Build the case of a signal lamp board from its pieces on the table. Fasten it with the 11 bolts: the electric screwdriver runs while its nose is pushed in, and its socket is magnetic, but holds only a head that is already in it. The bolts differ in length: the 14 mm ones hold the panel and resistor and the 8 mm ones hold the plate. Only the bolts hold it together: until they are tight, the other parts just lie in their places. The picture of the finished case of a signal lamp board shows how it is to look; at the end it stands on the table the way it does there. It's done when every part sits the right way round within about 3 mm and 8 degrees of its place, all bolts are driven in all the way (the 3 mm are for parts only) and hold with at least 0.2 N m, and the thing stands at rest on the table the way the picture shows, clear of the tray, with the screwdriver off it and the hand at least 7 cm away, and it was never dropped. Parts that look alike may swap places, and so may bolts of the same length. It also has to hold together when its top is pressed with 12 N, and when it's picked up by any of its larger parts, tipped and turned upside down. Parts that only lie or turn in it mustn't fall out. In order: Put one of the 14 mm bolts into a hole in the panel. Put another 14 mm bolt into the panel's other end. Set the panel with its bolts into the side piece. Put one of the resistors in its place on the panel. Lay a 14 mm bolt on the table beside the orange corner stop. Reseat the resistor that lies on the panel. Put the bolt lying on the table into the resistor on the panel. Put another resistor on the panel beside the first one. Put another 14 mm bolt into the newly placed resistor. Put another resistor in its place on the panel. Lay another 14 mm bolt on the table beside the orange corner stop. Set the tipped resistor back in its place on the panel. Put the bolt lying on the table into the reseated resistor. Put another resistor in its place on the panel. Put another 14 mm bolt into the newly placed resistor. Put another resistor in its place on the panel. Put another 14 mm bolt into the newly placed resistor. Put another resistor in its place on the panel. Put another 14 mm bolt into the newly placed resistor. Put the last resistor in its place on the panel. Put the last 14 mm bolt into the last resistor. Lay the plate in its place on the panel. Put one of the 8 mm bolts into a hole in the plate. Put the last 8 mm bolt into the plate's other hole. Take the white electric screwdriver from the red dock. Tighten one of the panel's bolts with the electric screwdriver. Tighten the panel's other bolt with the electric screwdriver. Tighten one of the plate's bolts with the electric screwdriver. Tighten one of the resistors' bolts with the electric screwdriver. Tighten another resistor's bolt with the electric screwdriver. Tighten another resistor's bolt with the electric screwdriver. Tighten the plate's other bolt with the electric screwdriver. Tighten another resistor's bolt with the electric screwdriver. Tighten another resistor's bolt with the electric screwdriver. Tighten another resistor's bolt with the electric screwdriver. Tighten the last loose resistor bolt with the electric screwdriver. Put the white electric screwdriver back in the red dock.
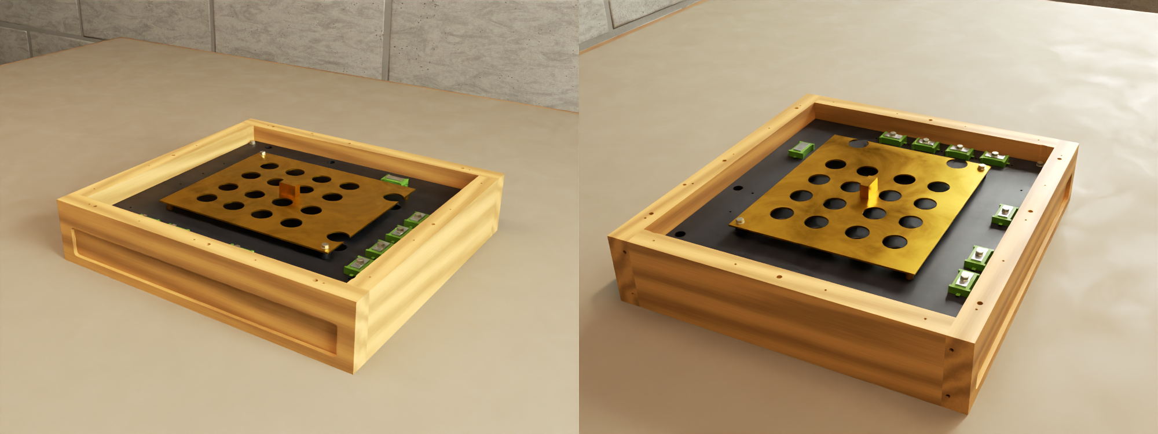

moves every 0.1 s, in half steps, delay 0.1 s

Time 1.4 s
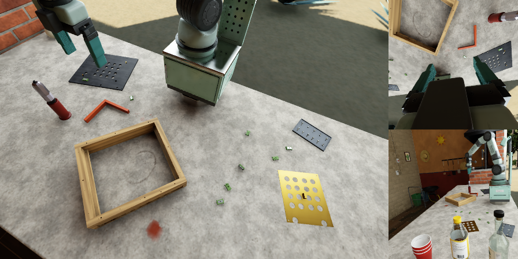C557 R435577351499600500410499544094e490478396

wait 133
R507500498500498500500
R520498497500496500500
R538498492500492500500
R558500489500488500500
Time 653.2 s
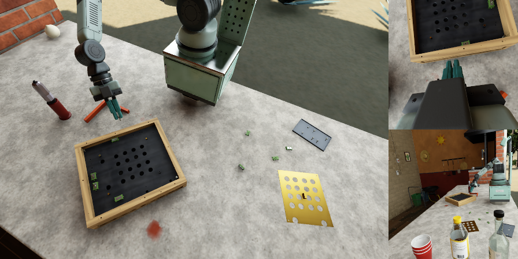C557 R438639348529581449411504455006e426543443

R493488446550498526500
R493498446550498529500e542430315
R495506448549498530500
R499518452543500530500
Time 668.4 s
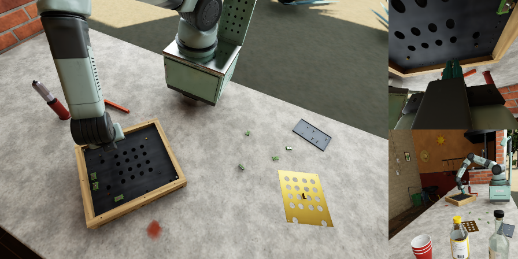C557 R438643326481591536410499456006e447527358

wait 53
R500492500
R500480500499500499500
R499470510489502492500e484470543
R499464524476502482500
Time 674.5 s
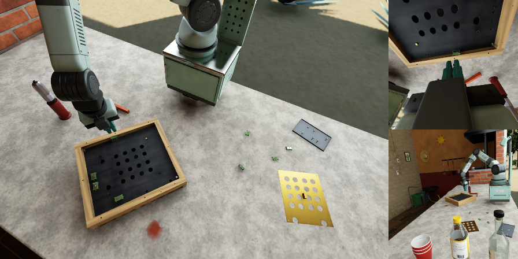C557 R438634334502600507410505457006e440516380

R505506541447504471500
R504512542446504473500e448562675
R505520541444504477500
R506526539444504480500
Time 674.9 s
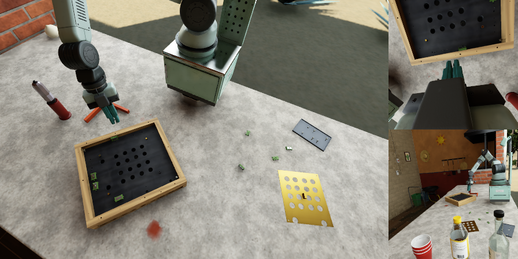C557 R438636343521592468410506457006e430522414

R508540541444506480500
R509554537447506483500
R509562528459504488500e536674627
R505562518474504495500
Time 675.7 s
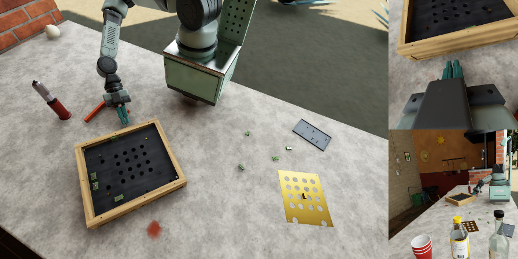C557 R440656353531562428408500460006e434577464

R500504500500500500500
hold
hold
hold
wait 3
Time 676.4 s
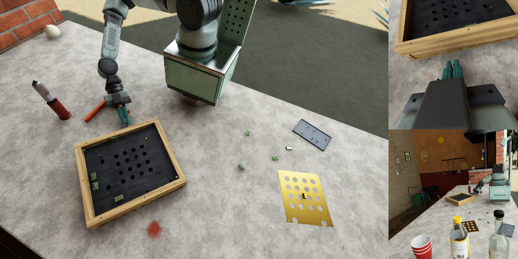C557 R440656353531562428408499460006e435578464

R500504500
R500506500
R500506500
R499506501
R500506500
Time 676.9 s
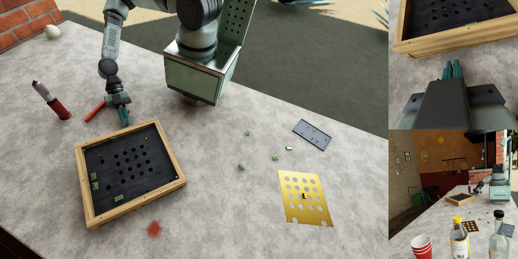C557 R440657353531562428408499460006e435579464

R500504500
R500504500
R499504501
R500504500
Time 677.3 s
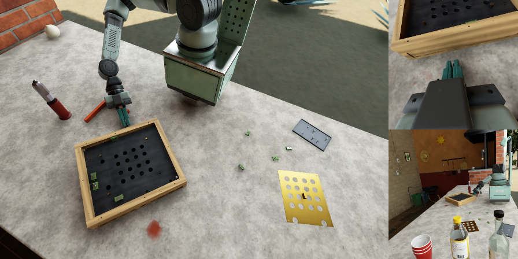C557 R440658353531562428408499460006e435580464

R500504500
R500500500
hold
hold
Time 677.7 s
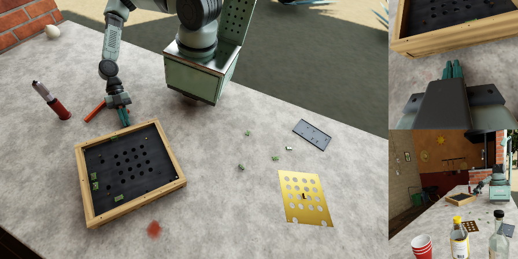C557 R440659353531562428408499460006e435580464

hold
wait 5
R500500500500500500514
R500500500500500500505
hold
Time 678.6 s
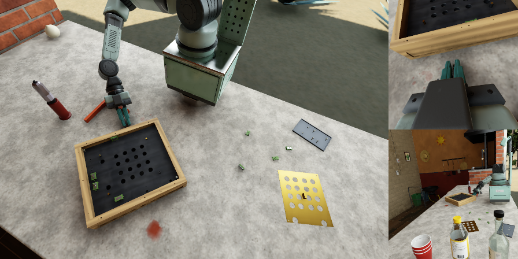C557 R440659353531562428408499460017e435580464

hold
hold
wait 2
R500488500501500499500
R499474499503502497500
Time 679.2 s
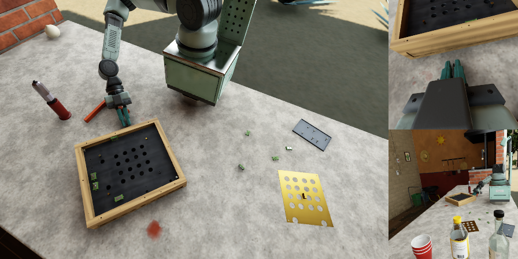C557 R440659353531562428408499460011e435580464

R499462496513510490500
R497454492524520481503
R497458489532530475500
R497470486536536471506
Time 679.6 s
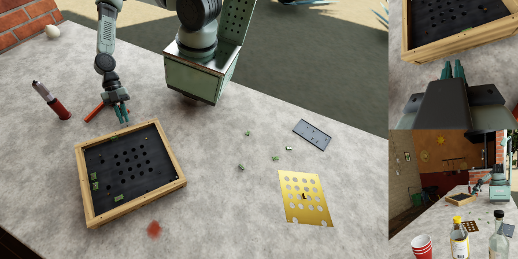C557 R440651352530566432406510468011e431566459

R495478485539538471500
R495484485539540474500
R497486483539542477500
R498490484538544478504
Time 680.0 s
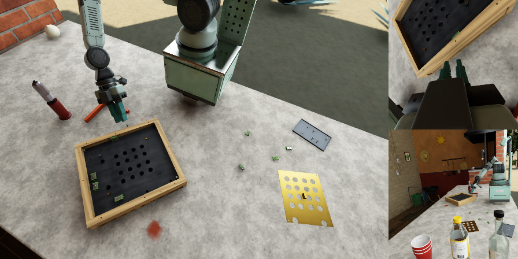C557 R439645349527578444406535503017e425541439

R498492484536546480500
R495492485536548482500
R497492486537548485500
R498494484537548488504
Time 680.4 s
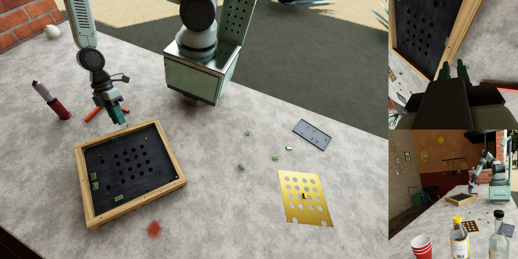C557 R438643346523588459421542545021e428525416

R498496484535552492500
R497496486534552494500
R495496485531552497500
R497498483531554499504
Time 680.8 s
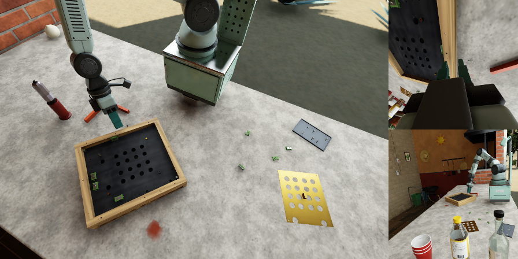C557 R438642342518595475449530580025e437514392

R500498483531556502500
R498498484530556504500
R498496484527556507500
R500498486526554511503
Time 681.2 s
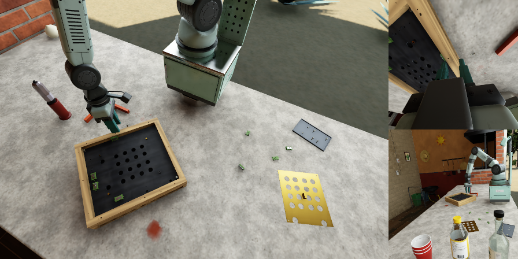C557 R437642339510599492488509599029e451510371

R501500484524556512500
R500500483523556514500
R500500483522556518500
R500500483522556521500
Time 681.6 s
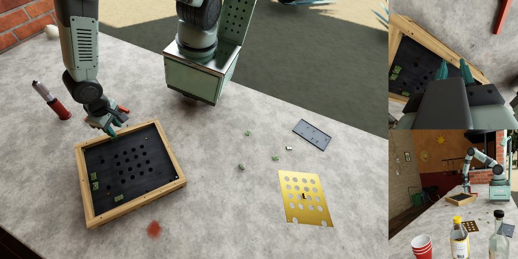C557 R437642335501600508530492595032e467511353

R498502484520554522500e571534438
R500502483517554525500
R500504483515554528500
R500506483513552529500
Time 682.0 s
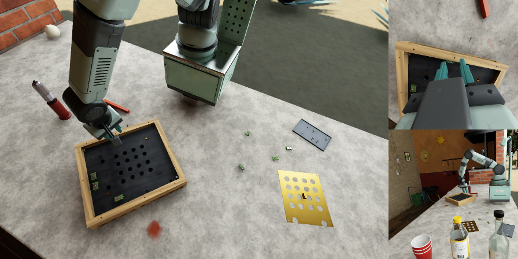C557 R437642332492597524568488572032e483518339

R500508486510542527500
R498508490506528520500
R499506496503516511500
R500504497501508504500
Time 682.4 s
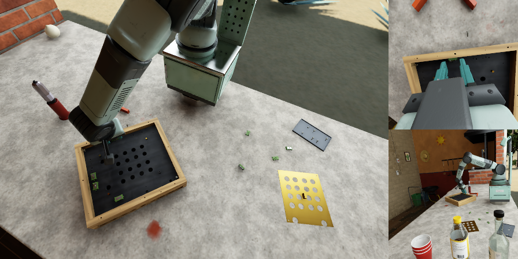C557 R437643329483592535588498547032e496528330

R501502499500504503500
hold
hold
hold
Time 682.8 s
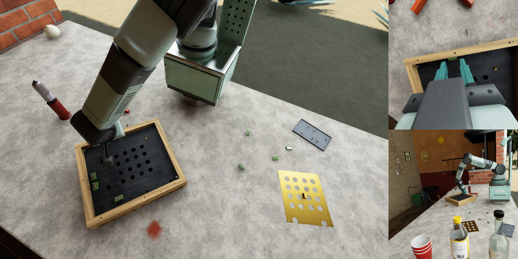C557 R437644328482591536590500543032e497529329

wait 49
R500504500
R500508500500502500503
R499510501
R499510501
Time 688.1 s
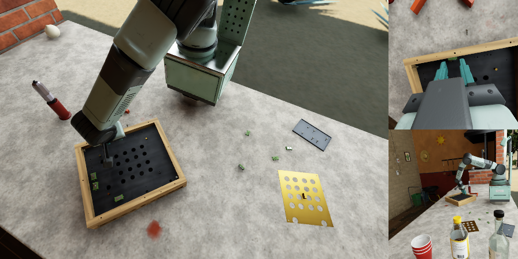C557 R437644328482591536590500543032e497530329

R500510500500500500496
R500508500
R500506500
R500506500
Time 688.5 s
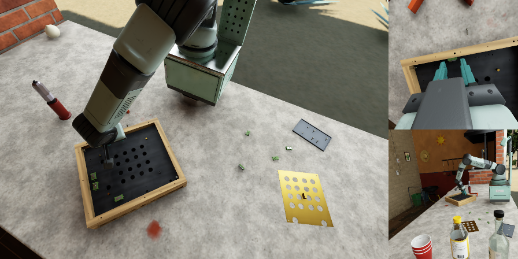C557 R437647328482591536591500542031e496532329

R499506501
R499504501
R500504500500502500500
R500504500
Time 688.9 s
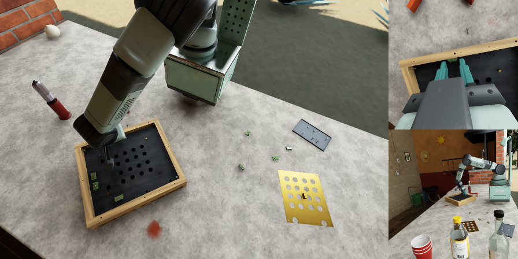C557 R437648329482591536591500542031e496532328

R501504501
R501504501
R500506500
R499506501
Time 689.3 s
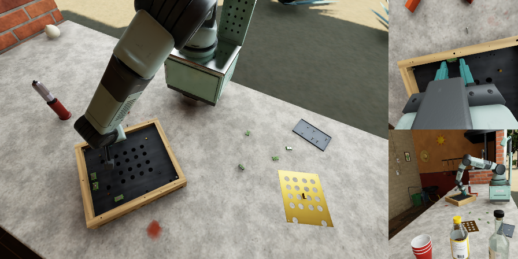C557 R437649329483591537591500542031e496533328

R499504501
R500500500
hold
hold
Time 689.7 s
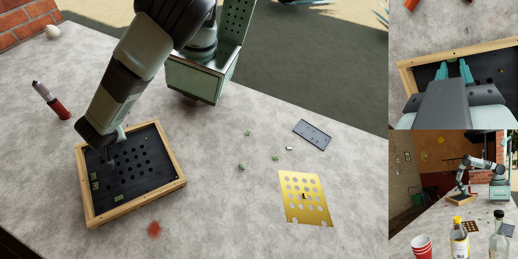C557 R437649329483591537591500542031e496534328

hold
hold
hold
hold
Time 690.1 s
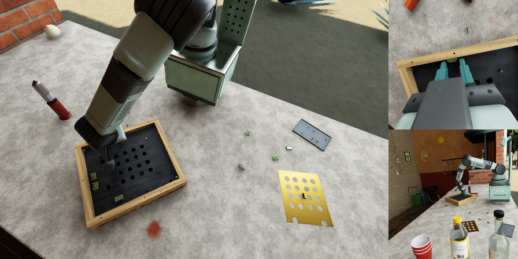C557 R437649329483591537591500542031e496534328

hold
R500500500500500500494
hold
R500500500500500500494
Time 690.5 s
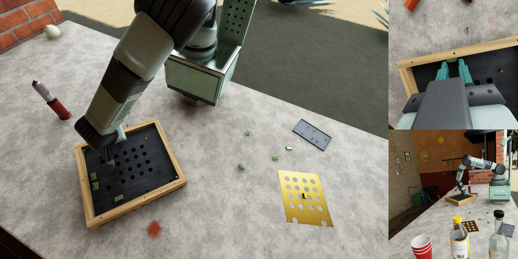C557 R437649329483591537591500542025e496534328

hold
R500500500500500500494
hold
hold
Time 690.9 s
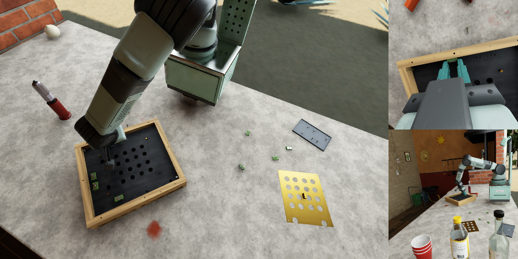C557 R437649329483591537591500542022e496534328

hold
hold
hold
hold
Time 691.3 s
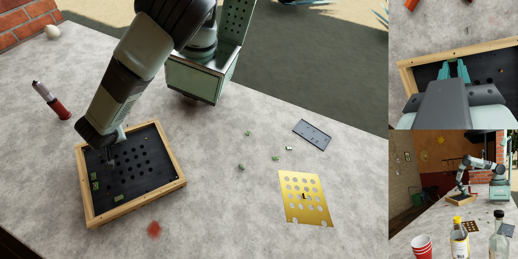C557 R437649329483591537591500542022e496534328

hold
hold
hold
hold
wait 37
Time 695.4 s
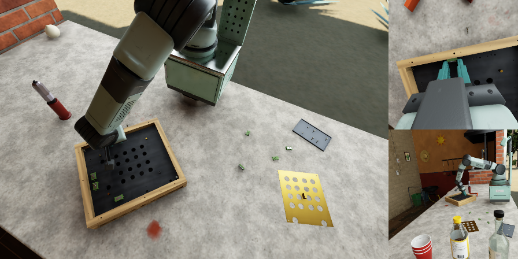C557 R437649329483591537591500542022e496534328

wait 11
R501496499
R503490494
R504484490499500499500
R505482489494500497500
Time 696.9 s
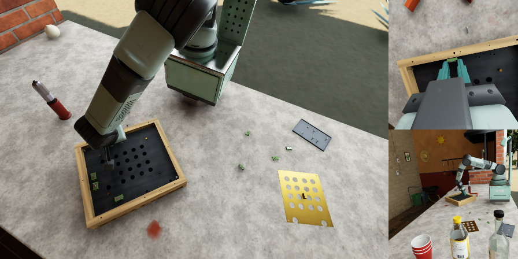C557 R437648328483591537591500542022e496533328

R504488490481500490500
R504496493470500485500
R504500493466498481500
R504500493464498482500
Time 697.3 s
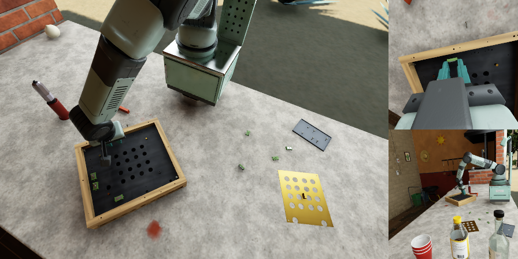C557 R438646326489596525591500542022e490525333

R504500493464500482500
R503500491464500482500
R503498491464500482500
R504498493464500482500
